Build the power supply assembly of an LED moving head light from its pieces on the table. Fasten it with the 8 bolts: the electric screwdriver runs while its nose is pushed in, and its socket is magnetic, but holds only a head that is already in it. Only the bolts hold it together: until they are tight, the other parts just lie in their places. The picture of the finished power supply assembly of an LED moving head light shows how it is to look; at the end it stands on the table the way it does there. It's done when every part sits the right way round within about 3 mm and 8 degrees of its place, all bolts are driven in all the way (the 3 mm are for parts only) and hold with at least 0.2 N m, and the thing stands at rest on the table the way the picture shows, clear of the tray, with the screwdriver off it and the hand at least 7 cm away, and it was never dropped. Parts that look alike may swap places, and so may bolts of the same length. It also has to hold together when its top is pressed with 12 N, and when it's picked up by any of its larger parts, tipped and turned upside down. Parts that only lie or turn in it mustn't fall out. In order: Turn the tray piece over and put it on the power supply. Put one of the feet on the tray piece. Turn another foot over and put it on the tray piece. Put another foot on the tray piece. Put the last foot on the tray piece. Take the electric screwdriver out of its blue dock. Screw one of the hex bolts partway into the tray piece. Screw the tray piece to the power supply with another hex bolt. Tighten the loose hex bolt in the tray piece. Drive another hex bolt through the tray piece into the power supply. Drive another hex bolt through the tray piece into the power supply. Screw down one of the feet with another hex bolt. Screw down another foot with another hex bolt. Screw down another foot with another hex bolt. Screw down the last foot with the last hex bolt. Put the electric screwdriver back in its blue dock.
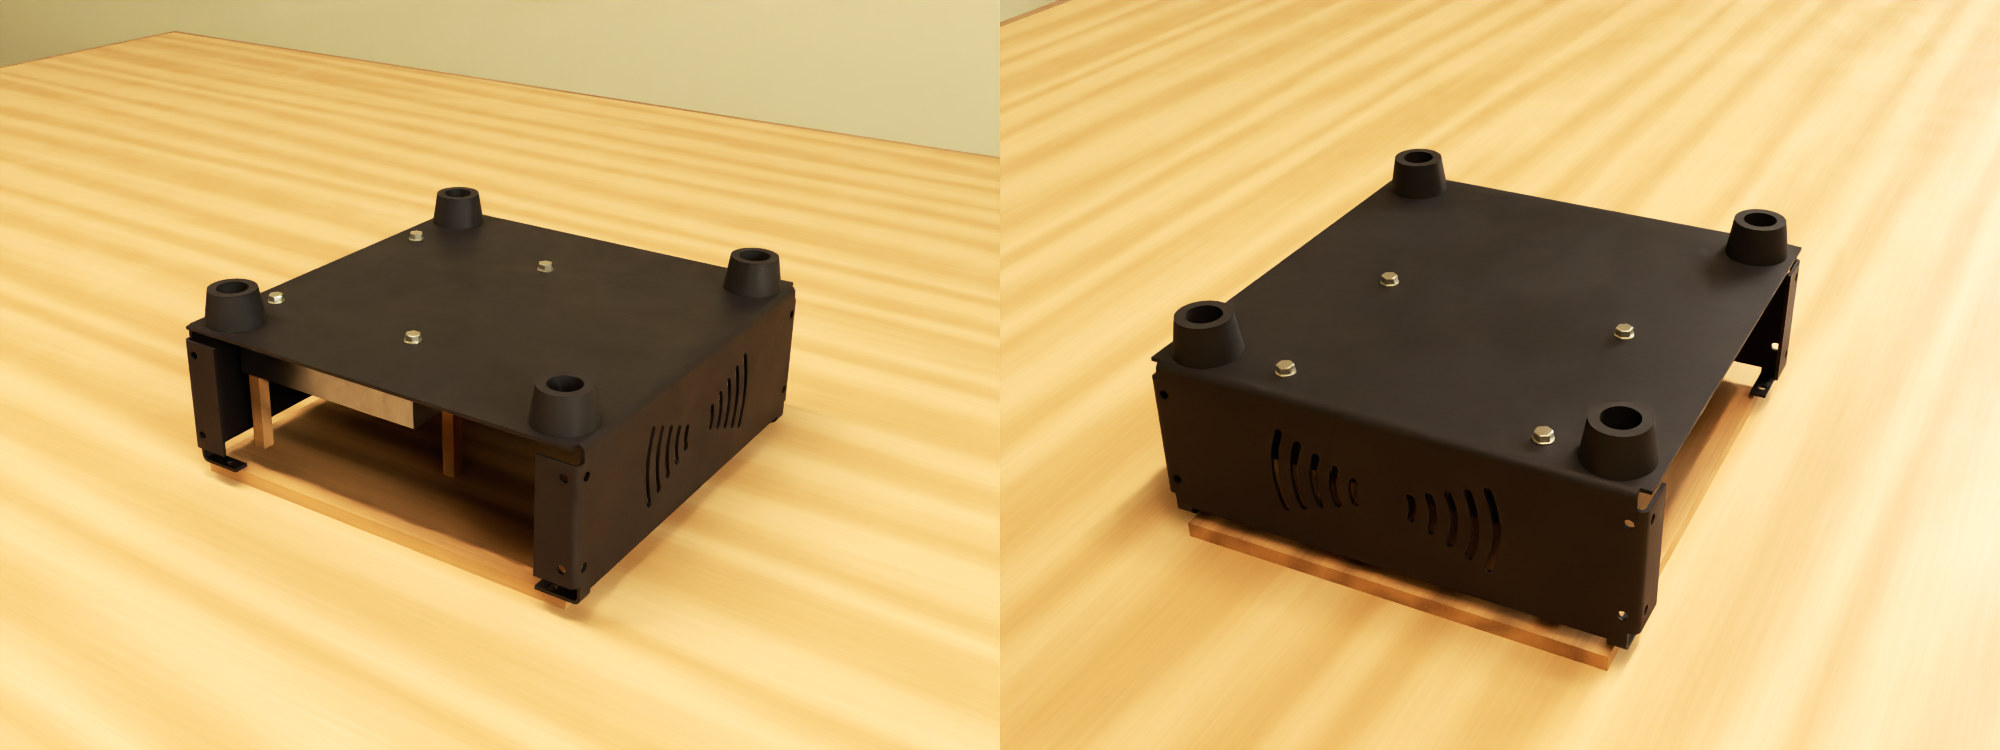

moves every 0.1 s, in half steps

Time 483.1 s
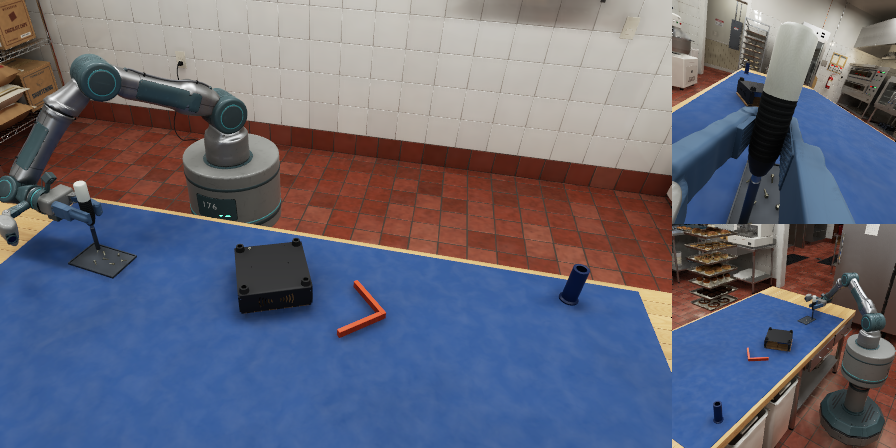C536 R353686500593505463463501407026e345618569

hold
R502496502
hold
hold
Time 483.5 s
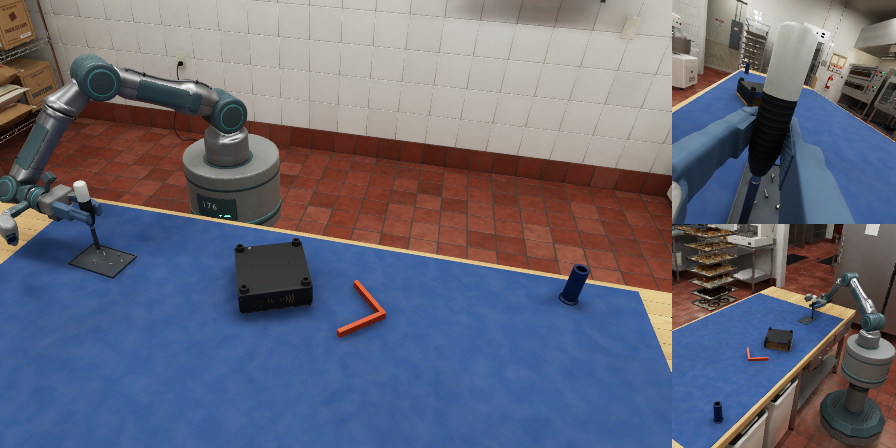C536 R352686500593505463463501407026e345618569

hold
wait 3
R502498498500502502500
R500500496500504502500
R497500486500512500500
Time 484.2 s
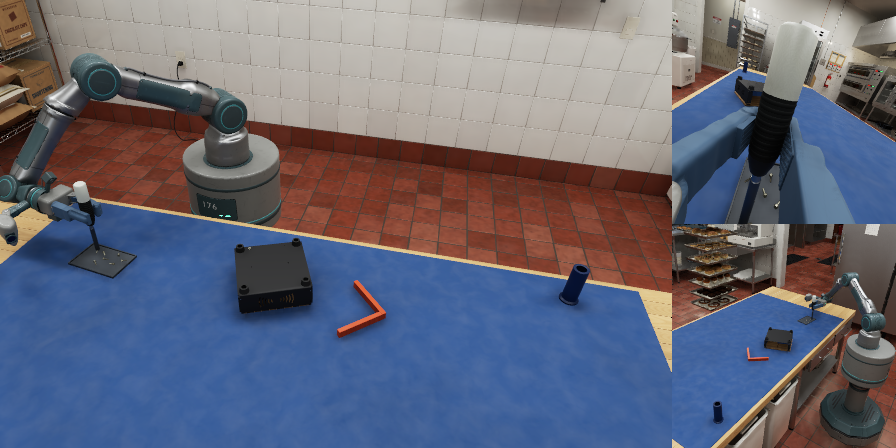C536 R352686499592505461461500408026e345617569

R493500473500518500500
R491500467500524500500
R491498465500526500500
R489498465498526500500
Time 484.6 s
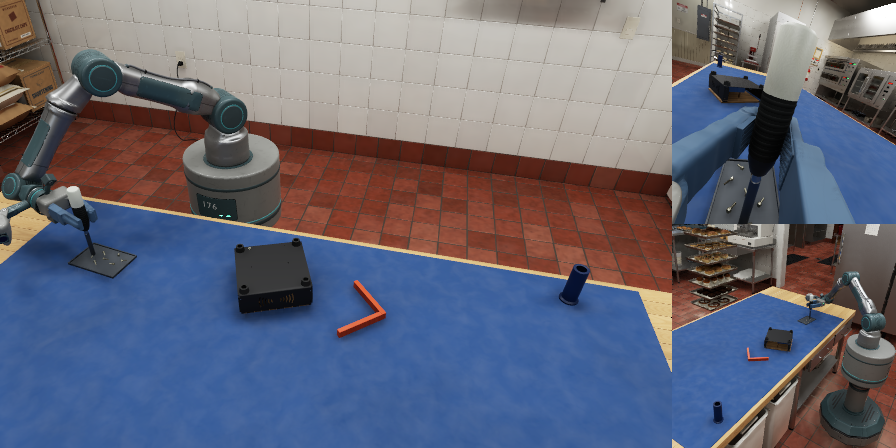C536 R350686492584505446446501416026e345615570

R489498465498524502500
R491498469500522502500
R492498475500520500500
R497498486498512500500
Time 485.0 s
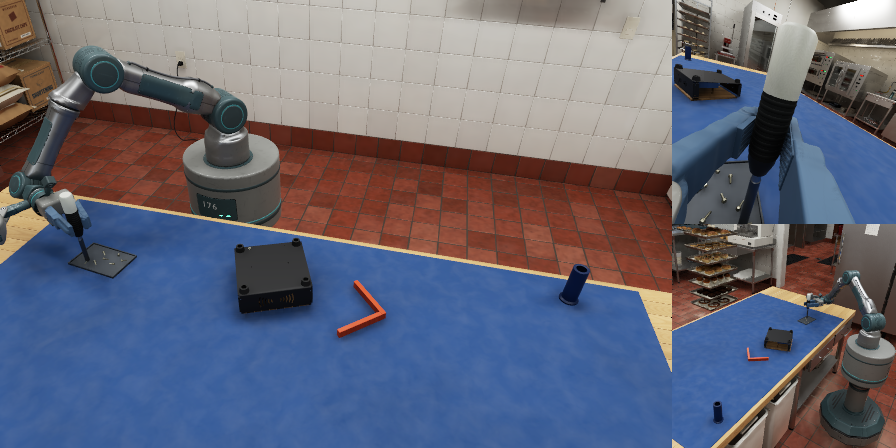C536 R348686486576505435435501424026e347613570

R500498496
hold
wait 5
R504492502
R506482501
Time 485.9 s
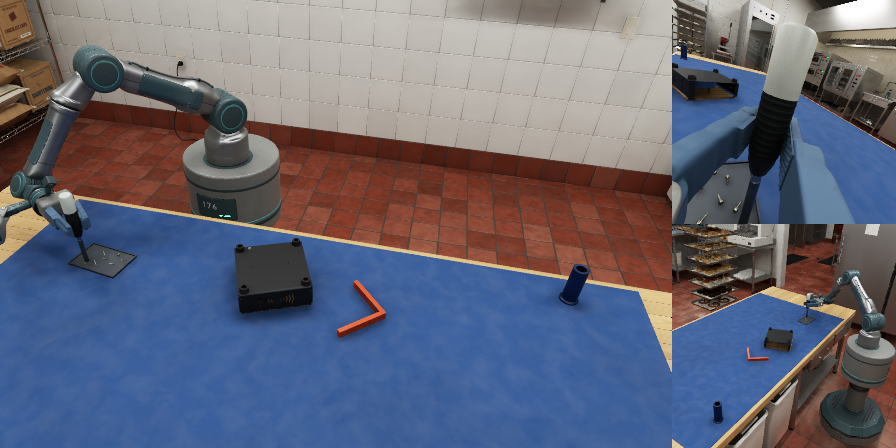C536 R348686486574505433433500425026e347612570

R516480506497492508500
R530484517492482519500
R544494526487474531500
R551502535482466536500
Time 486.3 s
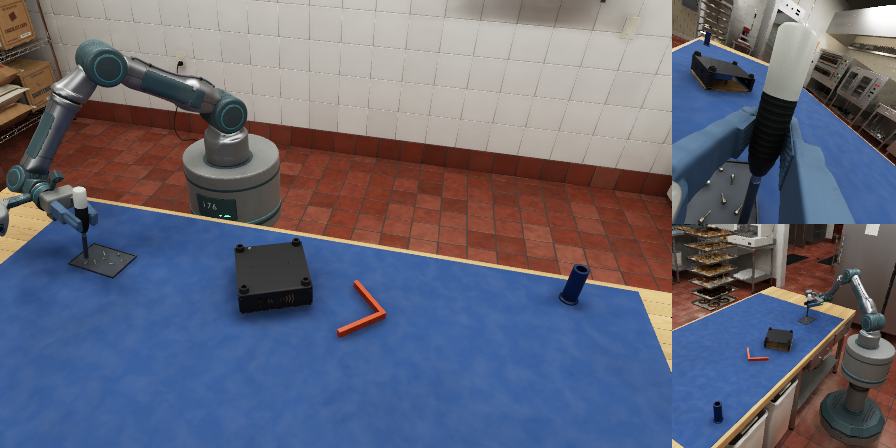C536 R353684488580512442443488419026e350608571

R550508543480460538500
R544514547480458538500
R537516550478456536500
R531518553478454534500
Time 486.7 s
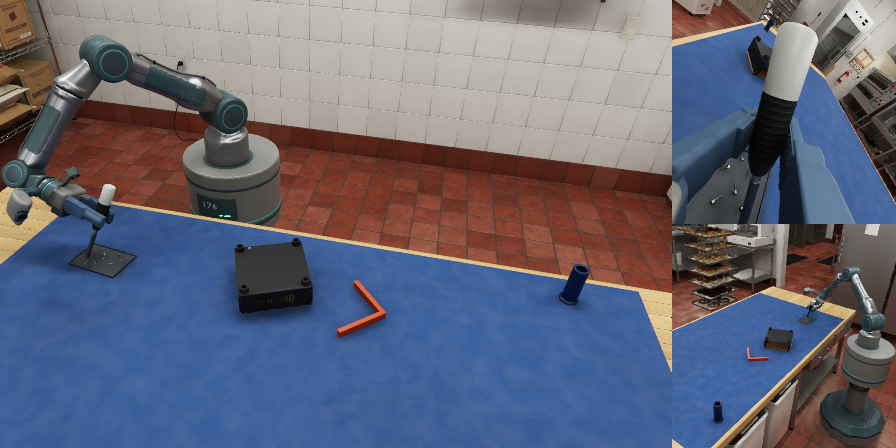C536 R363688499590530468481460410026e354605570

R520520556479452532500
R512522558479452530500
R504524557479450528500
R498524558479450526500
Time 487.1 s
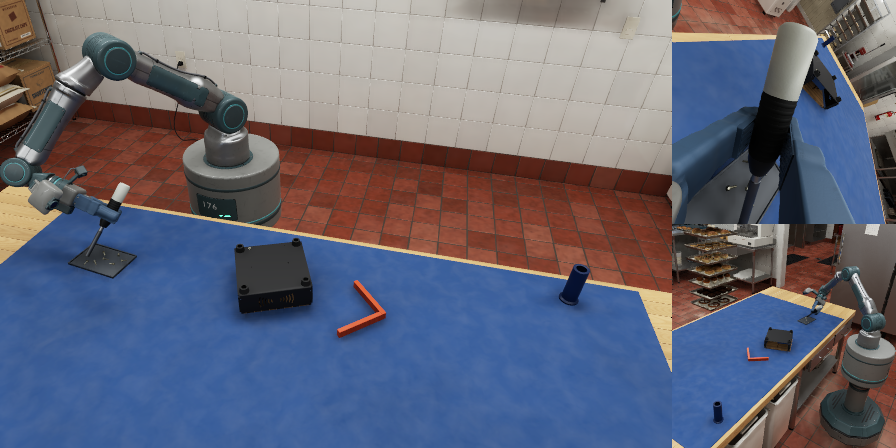C536 R365693511588547493523446419026e357603569

R493522554482450522500
R487520549484454520500
R484520537488464515500
R490520523493478509500
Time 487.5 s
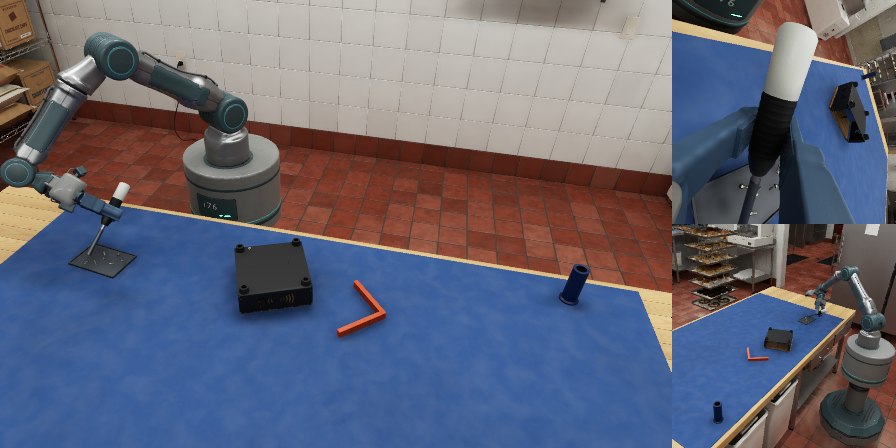C536 R362698520580558513551443436026e359602568

R495514512498488504500
R500504504
hold
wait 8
R500498502
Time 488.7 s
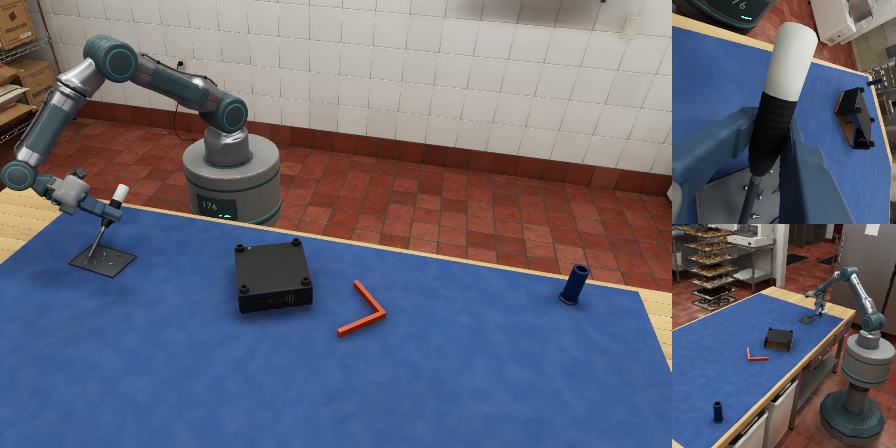C536 R361700520579559515554443438026e359604567

R498498502500496502500
R496500504500494502500
R496500504500494500500
R494500503500494500500
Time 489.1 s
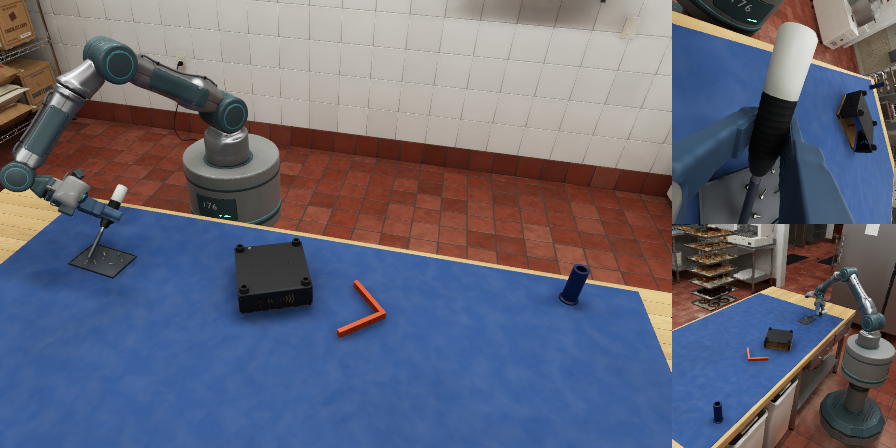C536 R360700521579559517556443440026e359605566

R494500501500494500500
R498500502500494500500
R500500502
R502500502
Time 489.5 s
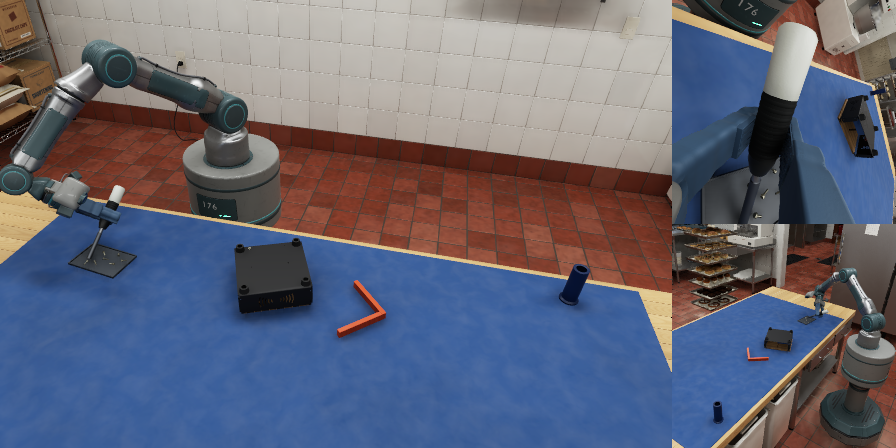C536 R359701521578559521558443442026e358606565

R502500502
R502500502
R500500502
R502496502
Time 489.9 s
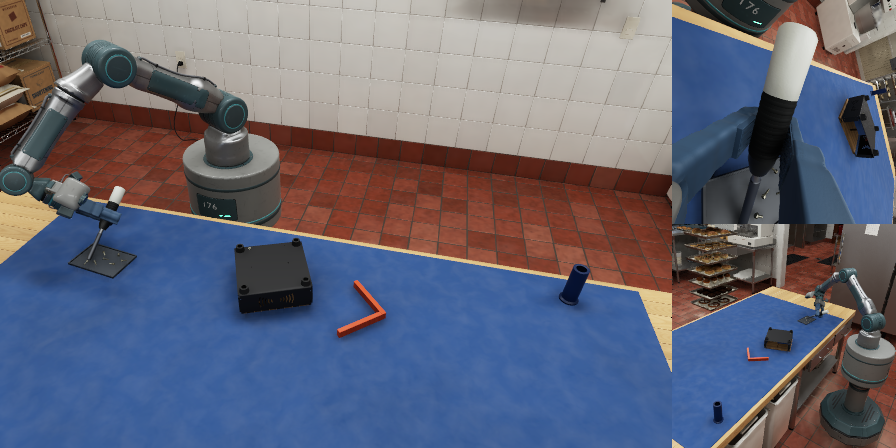C536 R359702521578559520558443443026e358606565

hold
hold
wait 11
R502498500
hold
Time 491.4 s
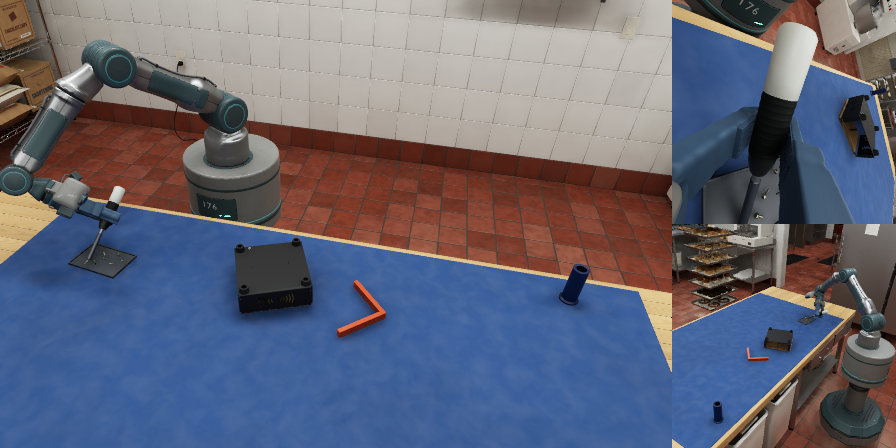C536 R359702521578559520558443443026e358607565

hold
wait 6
R502498502502498502500
R502500504503492508500
R502502504506488517500
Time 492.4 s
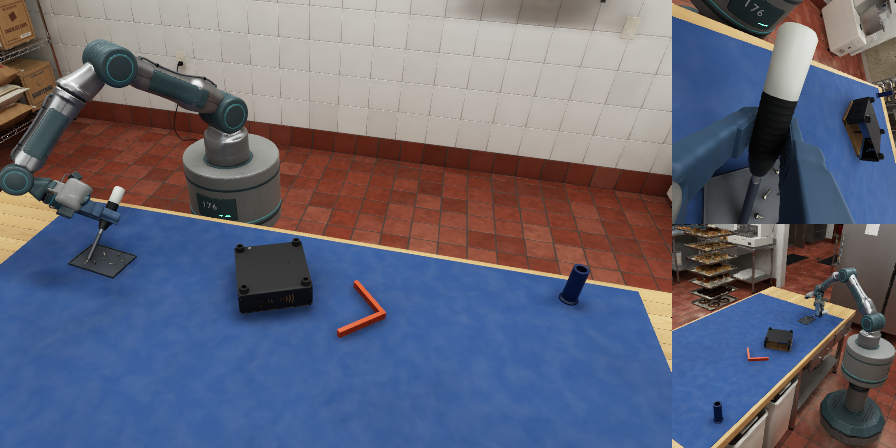C536 R359702521575562524563446444026e359606564

R501502506508484523500
R499504506506484523500
R499502506504486519500
R500500504505490513500
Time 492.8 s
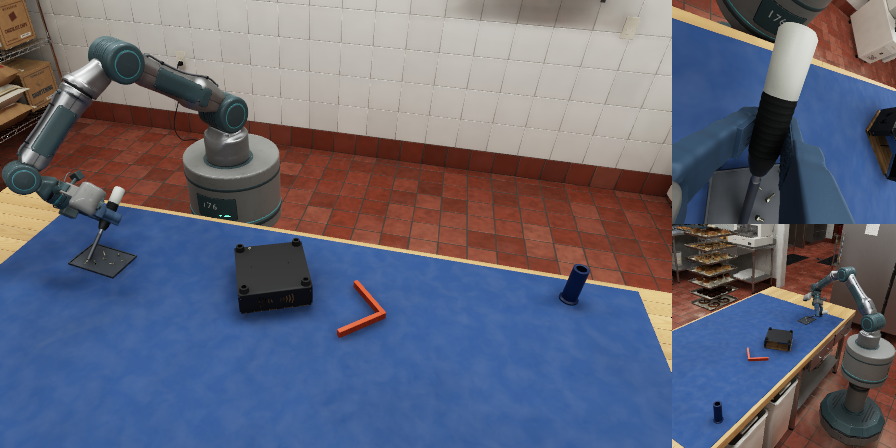C536 R358703522563571533575457449026e364603563

hold
hold
hold
hold
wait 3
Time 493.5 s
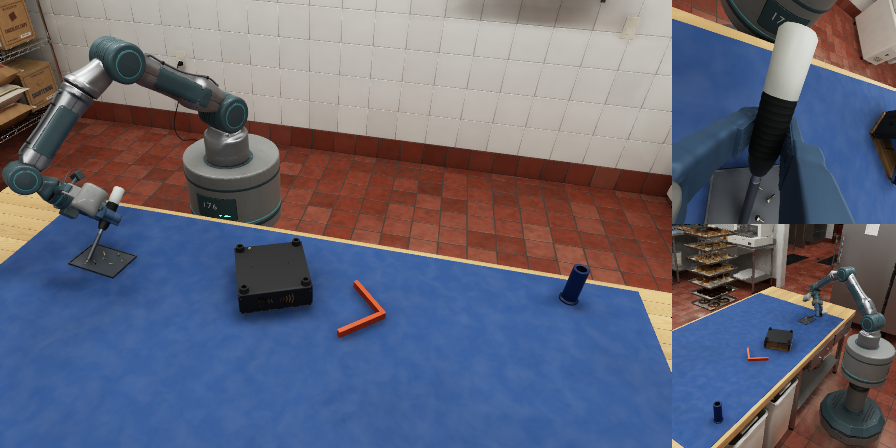C536 R358703522560572535577460450026e365603562

R502498504503496506500
R499500506505492513500
R499502506506486519500
R499502506506482523500
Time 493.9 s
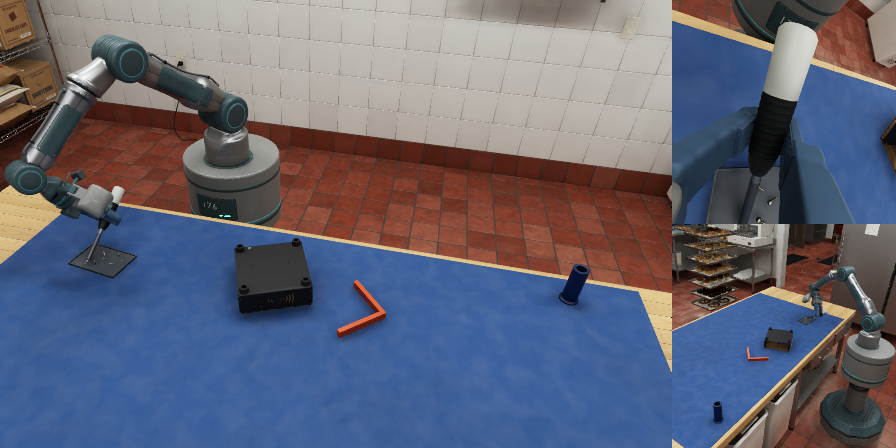C536 R358704522554575538581465453026e368602561

R500502504506484521500
R500500504504488517500
R500498504503494510500
hold
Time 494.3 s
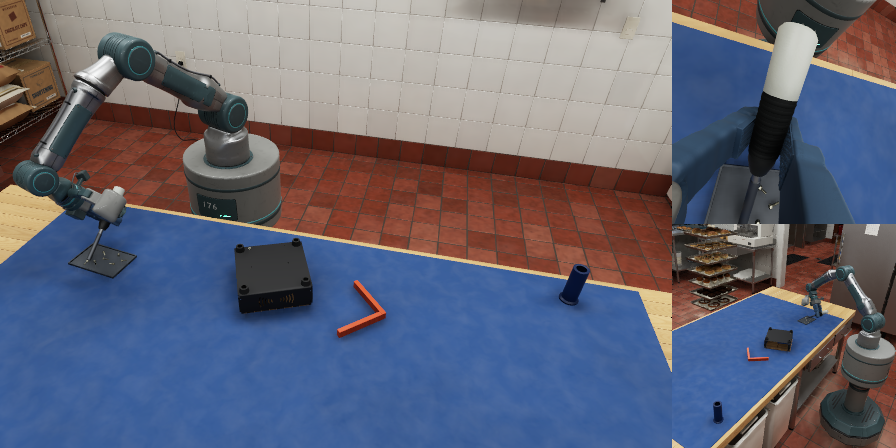C536 R357704523538580546590479461026e373600560

hold
hold
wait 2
R502498502
hold
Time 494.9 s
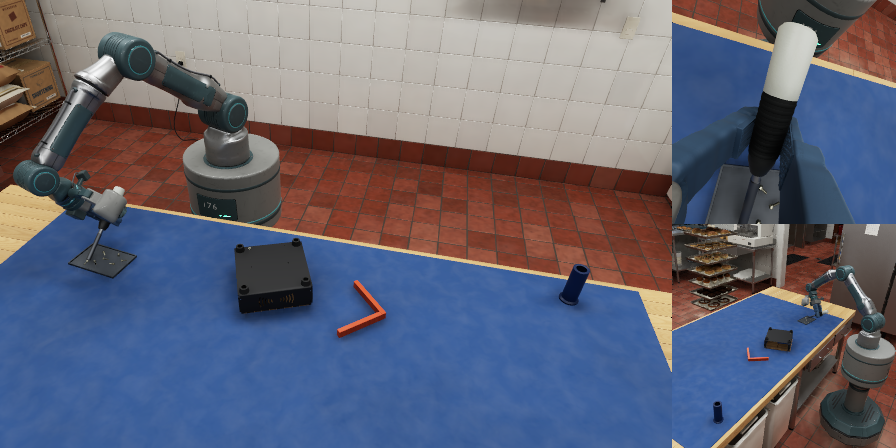C536 R357705523538580546590479461026e373600560

R502498502
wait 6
R502498502504498504500
R502498504505492511500
R500500504506488517500
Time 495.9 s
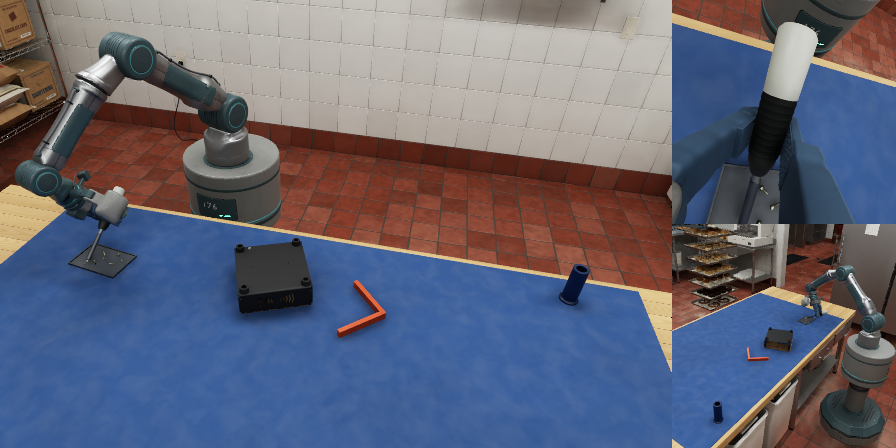C536 R357705523534581548591483463026e374599560

R497500506506484521500
R495500506506484523500
R498498504506486519500
R500496504505490513500
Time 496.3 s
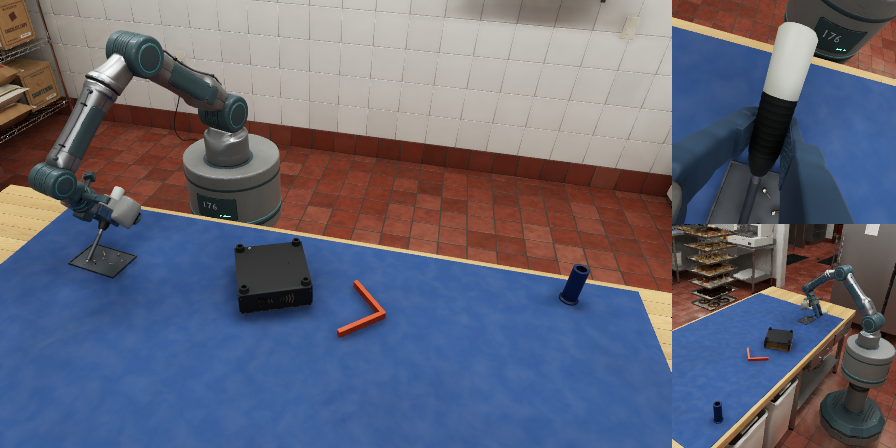C536 R356705524518583553596497472026e379598559

hold
hold
R500496500
hold
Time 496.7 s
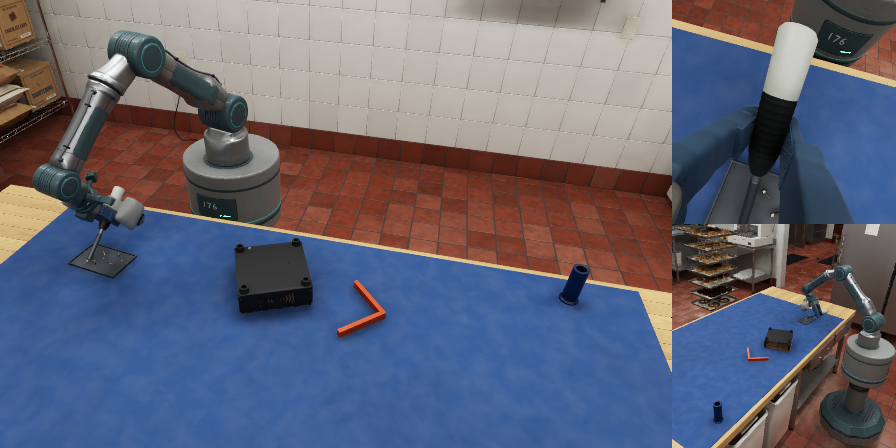C536 R356705524514582555597501475026e380598558

hold
R502498502
hold
R502498502
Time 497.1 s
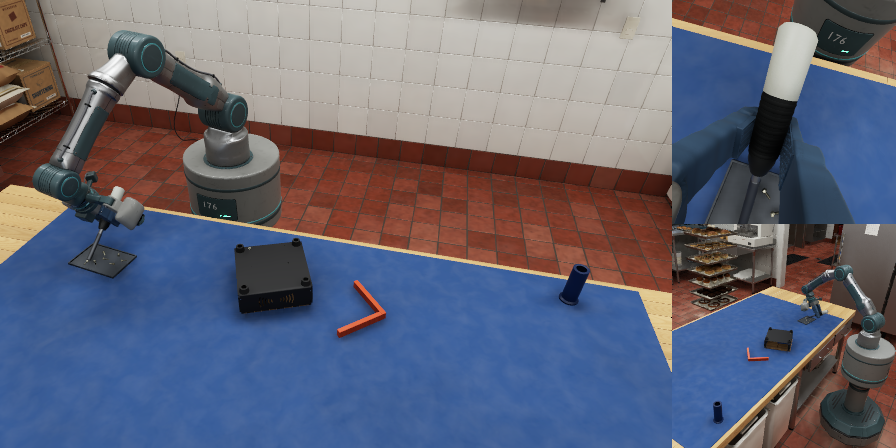C536 R356706524514583555597501475026e380597558

hold
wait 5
R502498502502500502500
R500498502503496508500
R500498504505490515500
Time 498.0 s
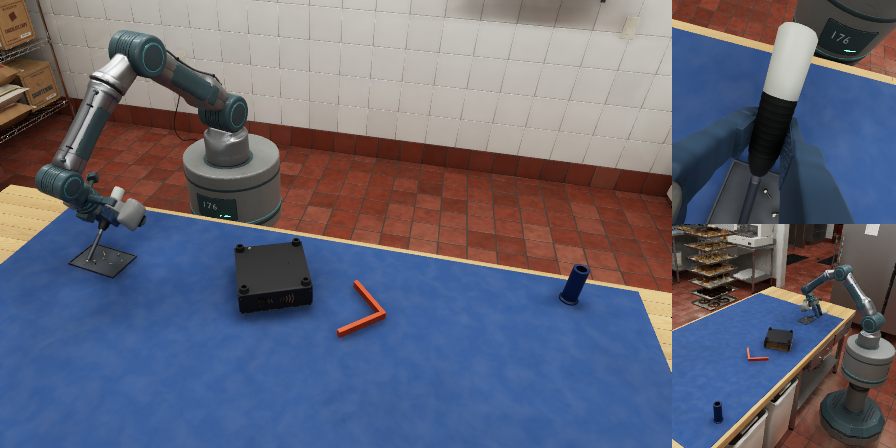C536 R356706524511583555597503476026e381597558

R497498506506484521500
R495498506508482523500
R496498504506484521500
R496498504503490514500
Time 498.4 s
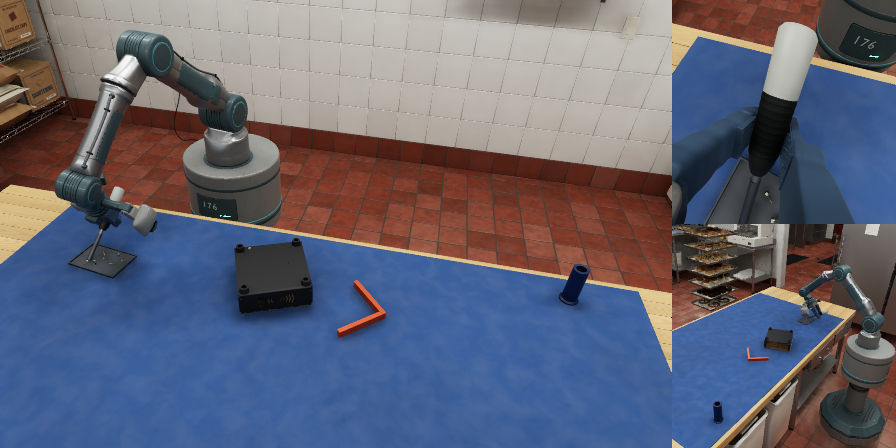C536 R354706524490580559597520489026e386596557

R500496504501496506500
hold
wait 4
R502498502
hold
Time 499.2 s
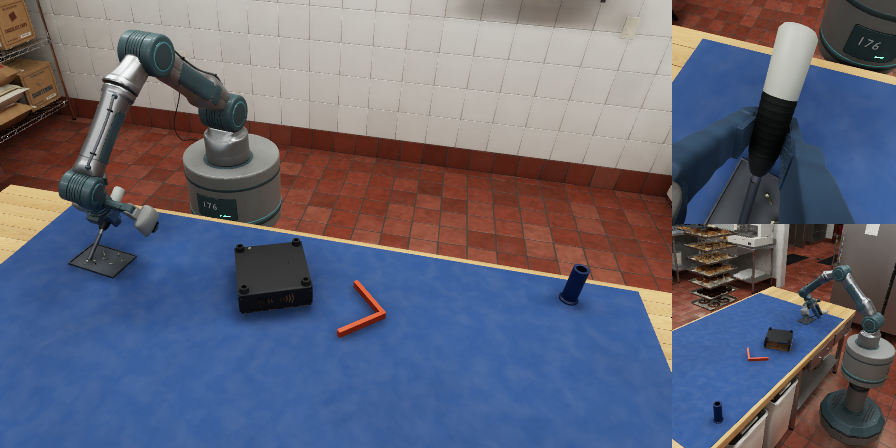C536 R354706525489580559597522490026e387596557

R500498500
R500498500
hold
hold
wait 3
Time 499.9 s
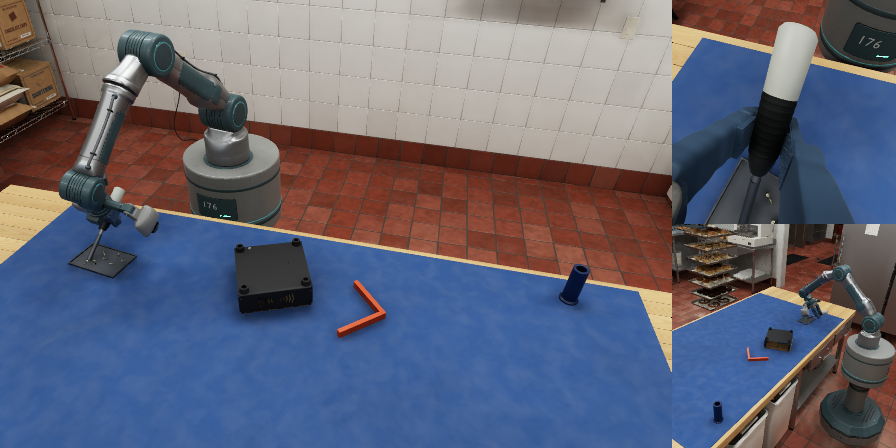C536 R354706525489580559597522489026e387596557

R502496502500502498500
R504494500501504494500
R502494500499504492500
R502494500
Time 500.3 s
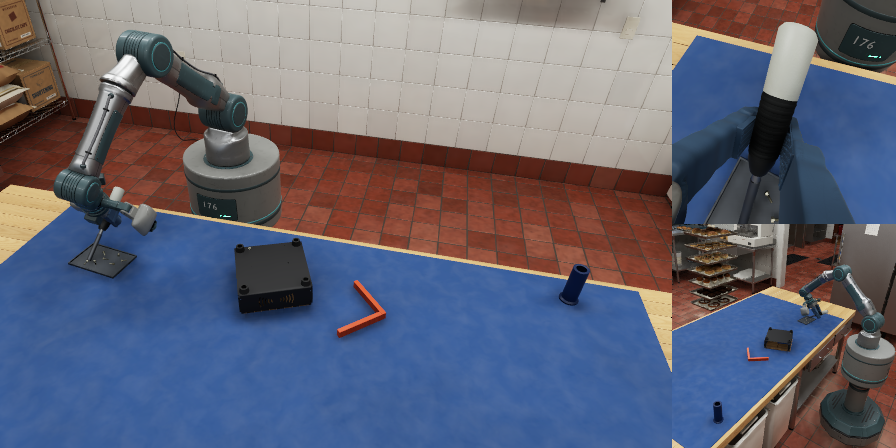C536 R354706524493581559598517487026e386596557

hold
hold
hold
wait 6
R500496498500504500500
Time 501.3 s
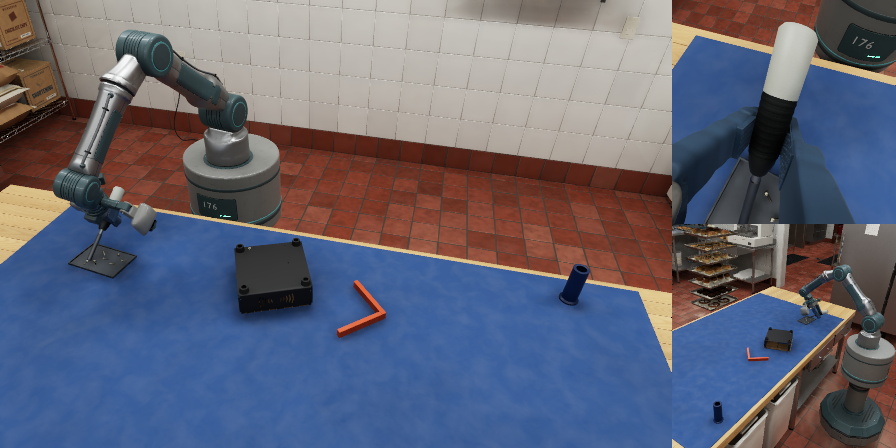C536 R355706524493581559598517487026e386596557

R501498494
R501498494
R501496494500502502500
R501496494
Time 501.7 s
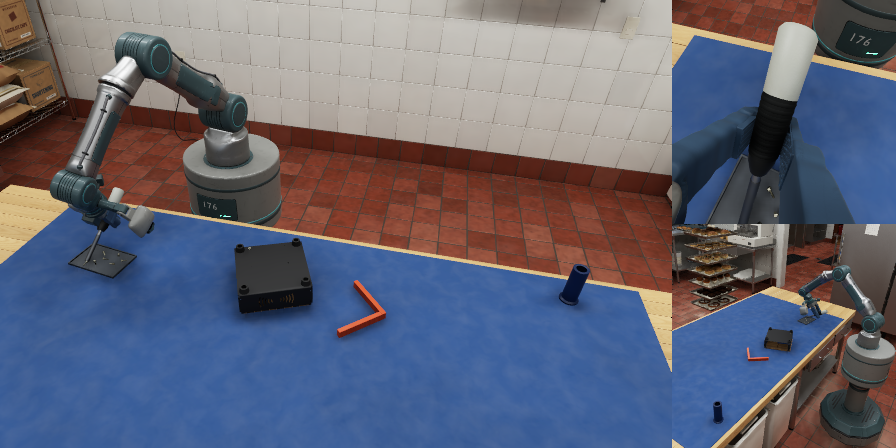C536 R354706523495581559597518485026e386598556

R501498494
R500498496
R498496496
R498496496
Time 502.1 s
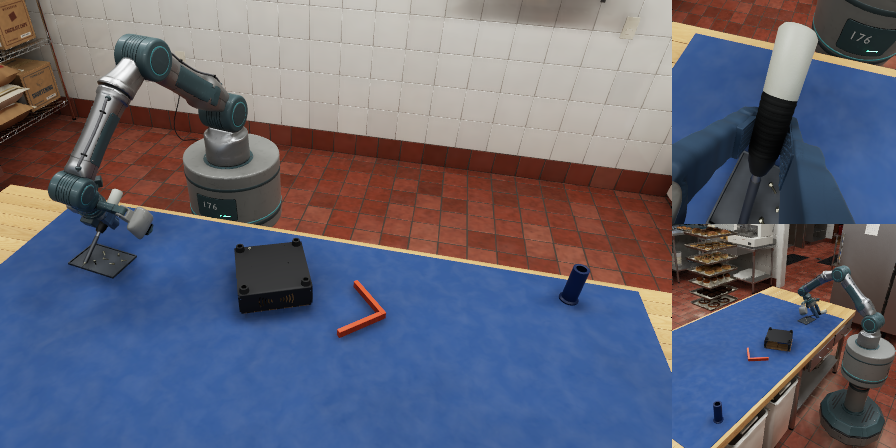C536 R354706521495581559597518484026e385598555

R500496496
hold
hold
hold
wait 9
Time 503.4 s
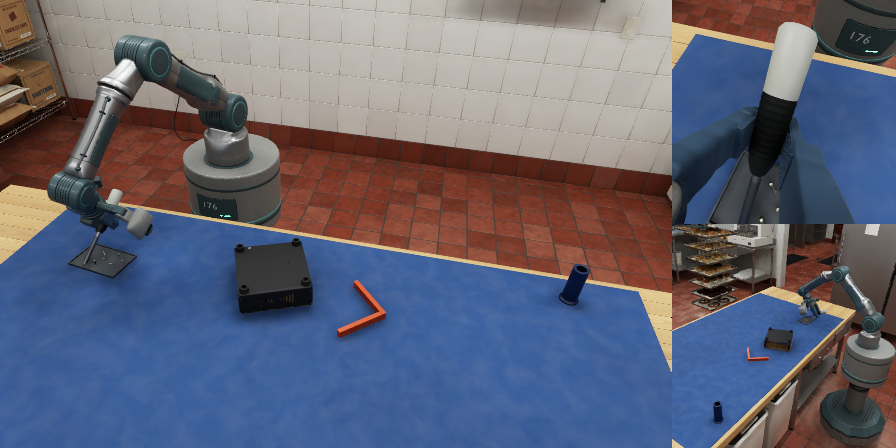C536 R354706521495580559597518484026e385599555

R500504500494498501500
R502512502485498505500
R501516506479498506500
R503518506477500506500
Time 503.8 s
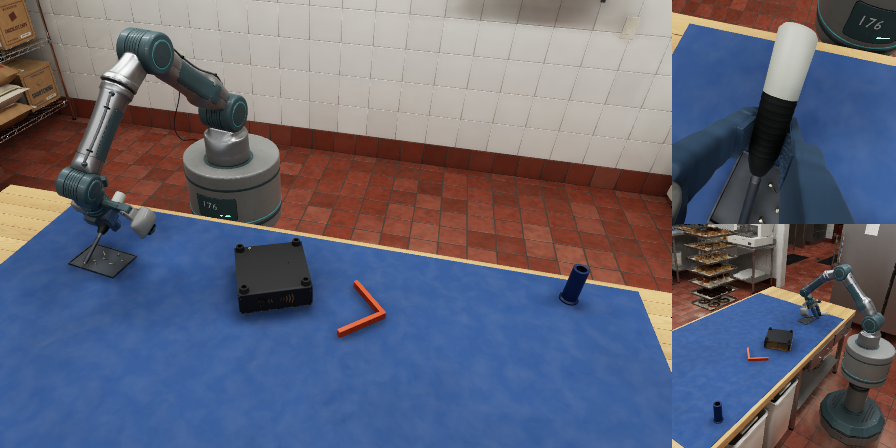C536 R354709522492586551597519483026e386595558

R502520504477500506500
R502520502477500506500
R500518500477500506500
R500516500481500504500
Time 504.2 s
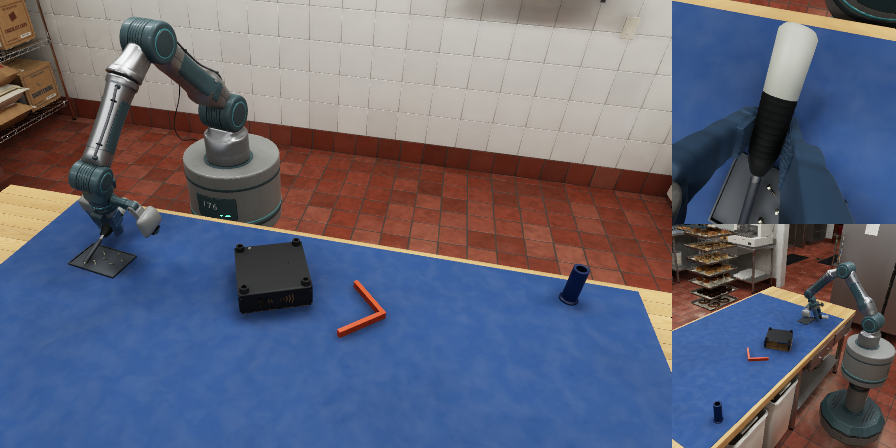C536 R354714523488592537596520480026e388590563

R500508498488500503500
R500500498494500501500
R502494502
R503492510
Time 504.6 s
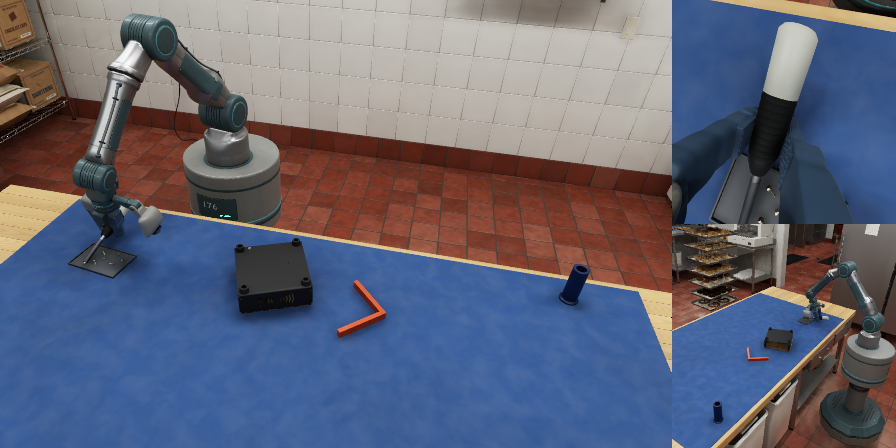C536 R355715523488593534596520479026e388589565

R506492519
R510492525
R508492519
hold
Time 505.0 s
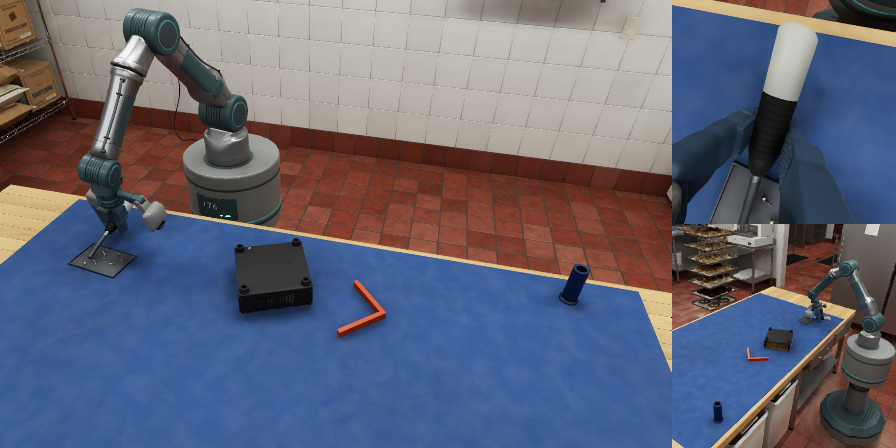C536 R356714527487594533596520479026e389586567

R500496502
hold
hold
R502496502
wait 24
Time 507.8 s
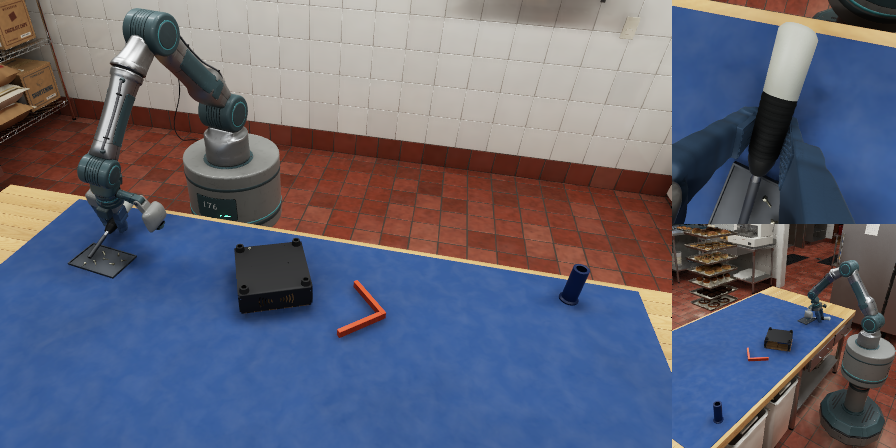C536 R356714527488594533596520479026e389586567

R506494499501504492500
R511488495500512480500
R513484491499518466500
R517480488500524456500
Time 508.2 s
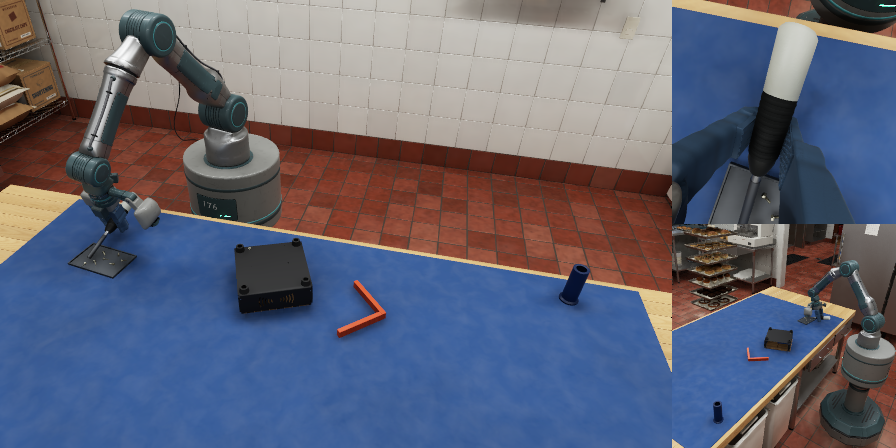C536 R357713526503594534596507472026e385587567

R516474483501526450500
R514470481499528448500
R510468481499528448500
R508468481501528448500
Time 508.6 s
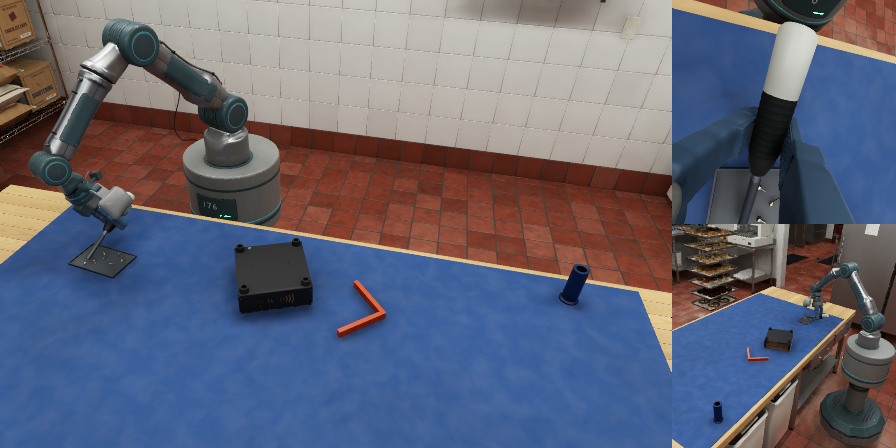C536 R360708523543586529584473454026e373594566

R504470482501526448500
R502472484499524452500
R499476486500520462500
R501480490501516472500
